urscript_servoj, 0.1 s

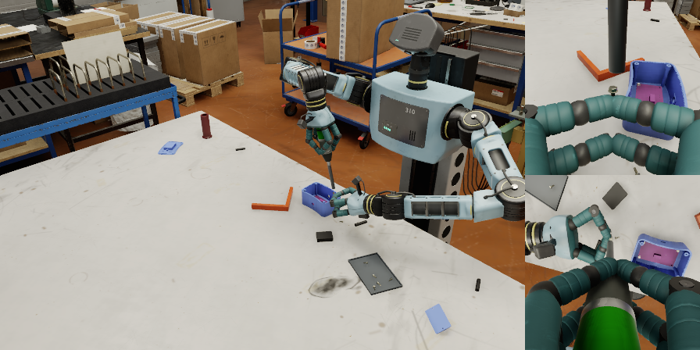R joints 116 26 -91 88 -58 92 -35, 447 -30 273, -6 21 -97, 17 -96 -22, 0, tips 21 -3 125, 19 8 128, -19 7 127, -19 -13 130. L joints 62 57 -84 114 -43 22 -164, 444 3 98, 17 -94 -30, -99 -17 0, 0, tips 19 4 108, 19 -4 108, -19 -6 109, -19 6 109. Torso joints 577. Base. Camera 1330 863 929, -50 -70 -51, -79 61 -6
servoj([2.0254, 0.4568, -1.5829, 1.5298, -1.0196, 1.6030, -0.6178]) # right
rq_move(255) # right
set_thumb([0.021, -0.003, 0.125]) # right
set_index([0.019, 0.008, 0.128]) # right
set_middle([-0.019, 0.007, 0.127]) # right
set_ring([-0.019, -0.013, 0.130]) # right
servoj([1.0834, 0.9894, -1.4697, 1.9862, -0.7427, 0.3910, -2.8641]) # left
rq_move(255) # left
set_thumb([0.019, 0.004, 0.108]) # left
set_index([0.019, -0.004, 0.108]) # left
set_middle([-0.019, -0.006, 0.109]) # left
set_ring([-0.019, 0.006, 0.109]) # left
set_torso([0.577])
set_base([0.000, 0.000, 0.0000])

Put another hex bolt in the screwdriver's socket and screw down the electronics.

servoj([2.0231, 0.4590, -1.5846, 1.5343, -1.0217, 1.5993, -0.6172]) # right
set_thumb([0.018, 0.009, 0.118]) # right
set_index([0.019, -0.021, 0.108]) # right
set_middle([-0.019, -0.021, 0.107]) # right
set_ring([-0.019, 0.022, 0.106]) # right
servoj([1.0704, 0.9941, -1.4399, 2.0051, -0.7929, 0.3939, -2.8050]) # left
set_thumb([0.019, 0.003, 0.107]) # left
set_index([0.019, -0.002, 0.106]) # left
set_middle([-0.019, -0.001, 0.106]) # left
set_ring([-0.019, 0.001, 0.106]) # left
set_torso([0.579])
